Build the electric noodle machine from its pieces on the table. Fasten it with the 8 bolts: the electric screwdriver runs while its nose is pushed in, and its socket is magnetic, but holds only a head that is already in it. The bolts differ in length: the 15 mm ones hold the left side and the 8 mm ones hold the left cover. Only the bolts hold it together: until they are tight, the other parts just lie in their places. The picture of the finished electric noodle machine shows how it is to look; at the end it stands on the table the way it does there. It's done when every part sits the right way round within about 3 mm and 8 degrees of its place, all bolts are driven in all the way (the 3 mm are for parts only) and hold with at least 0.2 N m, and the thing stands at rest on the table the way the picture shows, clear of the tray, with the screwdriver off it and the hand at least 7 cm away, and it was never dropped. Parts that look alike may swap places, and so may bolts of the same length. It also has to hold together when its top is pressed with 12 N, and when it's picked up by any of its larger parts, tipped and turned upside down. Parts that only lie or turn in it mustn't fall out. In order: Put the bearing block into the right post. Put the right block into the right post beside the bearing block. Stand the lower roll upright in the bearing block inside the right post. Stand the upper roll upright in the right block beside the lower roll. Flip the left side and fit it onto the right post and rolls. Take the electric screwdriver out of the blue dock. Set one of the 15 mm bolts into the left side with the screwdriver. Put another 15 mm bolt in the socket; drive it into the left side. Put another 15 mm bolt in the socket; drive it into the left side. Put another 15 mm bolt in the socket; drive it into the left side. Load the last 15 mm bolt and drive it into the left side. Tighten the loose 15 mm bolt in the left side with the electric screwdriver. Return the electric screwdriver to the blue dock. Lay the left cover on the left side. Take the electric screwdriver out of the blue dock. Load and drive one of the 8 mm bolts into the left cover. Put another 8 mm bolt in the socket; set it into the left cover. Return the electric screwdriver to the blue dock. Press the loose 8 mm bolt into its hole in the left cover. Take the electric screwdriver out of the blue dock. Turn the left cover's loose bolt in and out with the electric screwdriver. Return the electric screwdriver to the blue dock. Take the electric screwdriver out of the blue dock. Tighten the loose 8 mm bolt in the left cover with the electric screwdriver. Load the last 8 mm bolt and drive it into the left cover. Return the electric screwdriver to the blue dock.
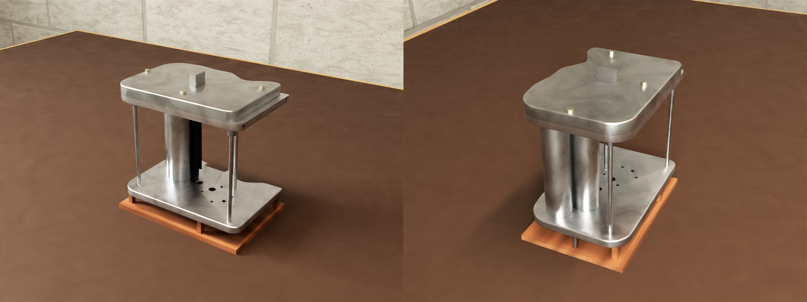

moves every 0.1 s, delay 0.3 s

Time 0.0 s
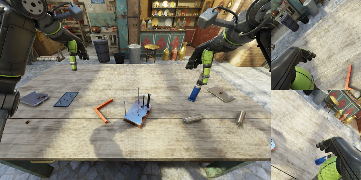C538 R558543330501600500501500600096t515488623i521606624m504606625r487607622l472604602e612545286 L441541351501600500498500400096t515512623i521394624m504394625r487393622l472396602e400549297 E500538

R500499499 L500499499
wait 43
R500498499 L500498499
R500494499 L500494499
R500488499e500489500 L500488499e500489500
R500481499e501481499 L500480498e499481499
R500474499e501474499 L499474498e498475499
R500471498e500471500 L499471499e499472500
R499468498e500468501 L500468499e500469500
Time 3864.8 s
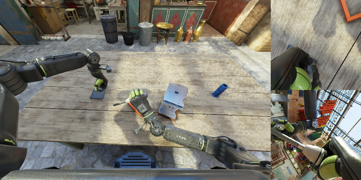C550 R494607332476514596446416499000t515542623i521549625m504543622r488547621l473546608e592617260 L442620342468576444462436434000t518461606i519448608m507455563r490457556l478459551e398551298 E500550

L503498496501509497500
L503498495502508497500
L503497495502508497500
L503497495501509497500
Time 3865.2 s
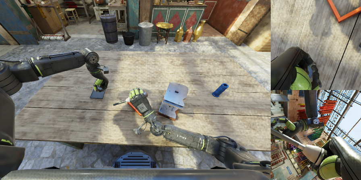C550 R494606332476514596446416499000t515542623i521549625m504543622r488547621l473546608e592616260 L442618341464579450450439439000t518461606i519448608m507455563r490457556l478459551e396549297 E500550

L503498496501509498500
L503498496501509498500
L503498495501508497500
L503498495501508497500
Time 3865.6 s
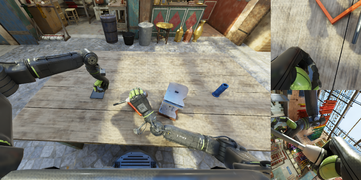C550 R494606332476514596446416499000t515542623i521549625m504543622r488547621l473546608e592616260 L443617339462582457440443444000t518461606i519448608m507455563r490457556l478459551e394550296 E500550

L502498495502509497500
L502497495502509497500
L502497495501509497500
L503498495501509497500
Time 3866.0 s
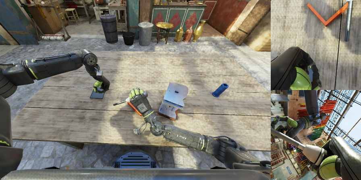C550 R494606332476514596446416499000t515542623i521549625m504543622r488547621l473546608e592616260 L444617338460584463431446452000t518461606i519448608m507455563r490457556l478459551e393550295 E500550

L503498495502508497500e498498498
L503498495502508498500
L503497495502509498500
L503498495502509498500
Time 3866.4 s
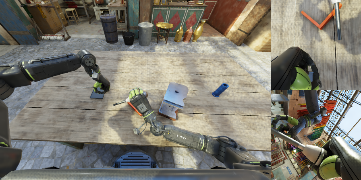C550 R494606332476514596446416499000t515542623i521549625m504543622r488547621l473546608e592616260 L445617337459586471423450461000t518461606i519448608m507455563r490457556l478459551e391551293 E500550

L502499495503508498500
L502499495503508498500
Rl499499500 L502499495503508499500
L503499495504508499500
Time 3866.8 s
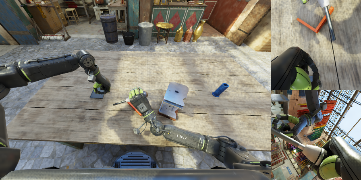C550 R494606332476514596446416499000t515542623i521549625m504543622r488547621l473546608e592616260 L446616335459589479417454470000t518461606i519448608m507455563r490457556l478459551e389550292 E500550

L503498495504509499500
Rl499498499 L502498495504509499500
L502498494504508498500
L502498494504508498500
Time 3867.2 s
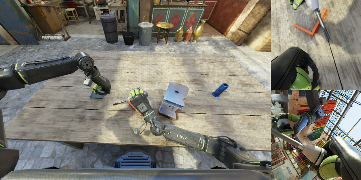C550 R494606332476514596446416499000t515542623i521549625m504543622r488547621l473546608e592616260 L447616334459590488413457477000t518461606i519448608m507455563r490457556l478459551e388551290 E500550

L502498495504508499500
L502499495504508499500
L503499495504508499500
L503498494504509499500
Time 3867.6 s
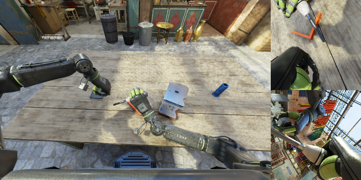C550 R494606332476514596446416499000t515542623i521549625m504543622r488547621l473546608e592616260 L448616333460592499409460486000t518461606i519448608m507455563r490457556l478459551e385551288 E500550

L502498495504508499500
L502498495504508499500
L502498495504508499500e496498495
Re500496499 L503498495504509498500
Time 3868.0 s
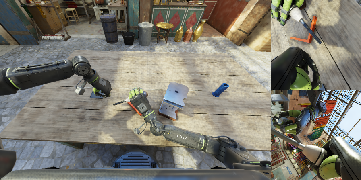C550 R494606332476514596446416499000t515542623i521549625m504543622r488547621l473546608e592616260 L449615331462592509408462496000t518461606i519448608m507455563r490457556l478459551e384551286 E500550

L502499495504508498500
L502499496504508499500
L501501495504508499500
L502498494504509499500
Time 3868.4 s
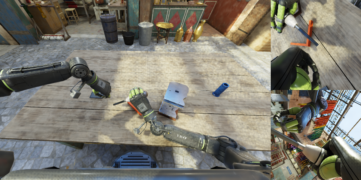C550 R494605332476514596446416499000t515542623i521549625m504543622r488547621l473546608e592615260 L450614330465592519407464505000t518461606i519448608m507455563r490457556l478459551e382550284 E500550

L502498494504508499500
L503499495504508499500
L503499496504508499500
L502499496504509499500
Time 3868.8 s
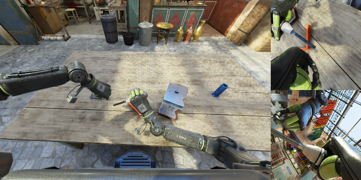C550 R494607332476514596446416499000t515542623i521549625m504543622r488547621l473546608e592616260 L450616329470591529407465514000t518461606i519448608m507455563r490457556l478459551e380552282 E500550

L502499495504509498500
L502499495504508498500
Rt505524489 L502499495504508499500
L502499495504508499500
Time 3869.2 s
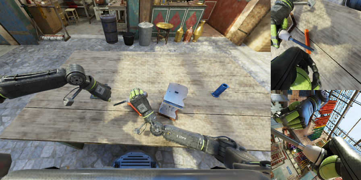C550 R494607332476514596446416499000t515542623i521549625m504543622r488547621l473546608e592616260 L452616327476589538409465524000t518461606i519448608m507455563r490457556l478459551e379553280 E500550

L502499495504508499500
L502499495505508500500
L503500495505508500500
Rl498499500 L503501495505508500500
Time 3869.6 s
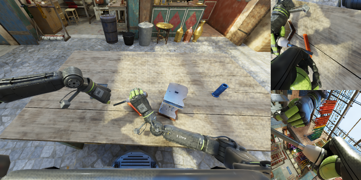C550 R494607332476514596446416499000t515542623i521549625m504543622r488547621l473546608e592616260 L453616326483587546412466533000t518461606i519448608m507455563r490457556l478459551e377553278 E500550

L502501495506507500500
L501501495506507500500
L502501495506507500500
L502502495506507501500
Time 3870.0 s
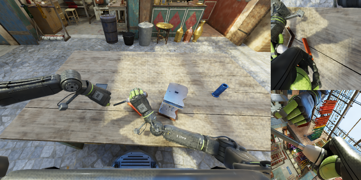C550 R494607332476514596446416499000t515542623i521549625m504543622r488547621l473546608e592616260 L454616325489584553416463540000t518461606i519448608m507455563r490457556l478459551e375554276 E500550

L502502495506507501500
L502501496506508500500
L502501496506508500500
L502502495506507500500
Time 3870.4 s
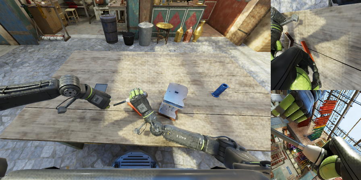C550 R494607332476514596446416499000t515542623i521549625m504543622r488547621l472547608e592616260 L454617323495579561421459545000t518461606i519448608m507455563r490457556l478459551e374555273 E500550

L502502495506507501500
Rl499498499 L502501495506507501500
L502501495506507500500
L502502496505507500500
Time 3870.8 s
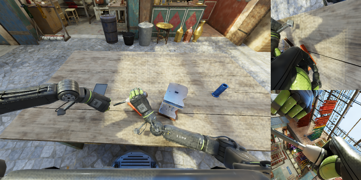C550 R494607332476514596446416499000t515542623i521549625m504543622r488547621l472547608e592616260 L455618322502573568426455550000t518461606i519448608m507455563r490457556l478459551e373556271 E500550

L502502495505507501500
L501501495506507501500
L501501496506508500500
L502501496506508500500
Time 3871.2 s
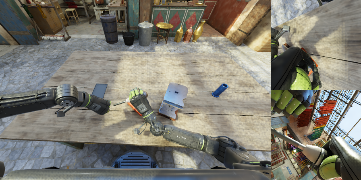C550 R494607332476514596446416499000t515542623i521549625m504543622r488547621l473546607e592616260 L456619321509567574432450554000t518461606i519448608m507455563r490457556l478459551e372557268 E500550

L502501496506507500500
L502501496506507501500
L502501496506507501500
L502502496506507500500
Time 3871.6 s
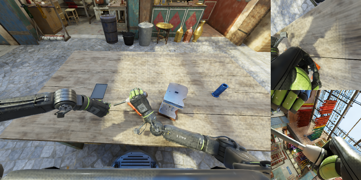C550 R494607332476514596446416499000t515542623i521549625m504543622r488547621l473546607e592616260 L457620319517560578438445556000t518461606i519448608m507455563r490457556l478459551e370558266 E500550

L501501497504505500500
hold
hold
L501499499
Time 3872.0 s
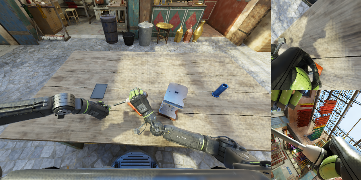C550 R494607332476514596446416499000t515542623i521549625m504543622r488547621l473546607e592616260 L458620318525553581445439557000t518461606i519448608m507455563r490457556l478459551e369559263 E500550

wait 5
L501500498502503500500
L502502497504506501500
L503503497506507501500
L503502497506507500500
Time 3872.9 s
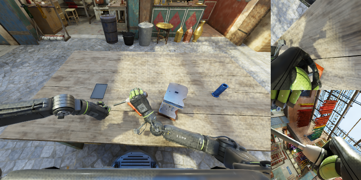C550 R494607332476514596446416499000t515542623i521549625m504543622r488547621l473546607e592616260 L458621318526552581446439557000t518461606i519448608m507455563r490457556l478459551e369559263 E500550

L503501496506507500500
L503501495506507500500
L503502497506507500500
L503503500505506501500
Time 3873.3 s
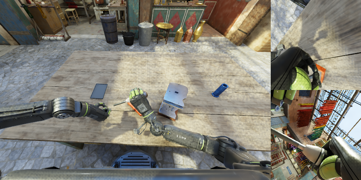C550 R494607332476514596446416499000t515542623i521549625m504543622r488547621l473546607e592616260 L459622317535546582452434558000t518461606i519448608m507455563r490457556l478459551e369560261 E500550

L504505504504505501500
L506506507503504500500
L507506510
L508504511501501500500
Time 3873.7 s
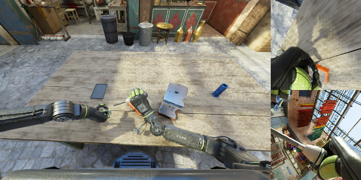C550 R494607332476514596446416499000t515542623i521549625m504543622r488547621l473546607e592616260 L460623316542540582457429556000t518461606i519448608m507455563r490457556l478459551e368560260 E500550

Rl498499500 L506503511
L505503508
L504501505
L504499502
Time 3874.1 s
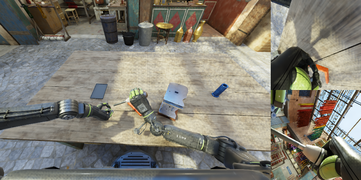C550 R494607332476514596446416499000t515542623i521549625m504543622r488547621l473546607e592616260 L463625320545538581460428556000t518461606i519448608m507455563r490457556l478459551e370562265 E500550

hold
hold
Rl499498500
hold
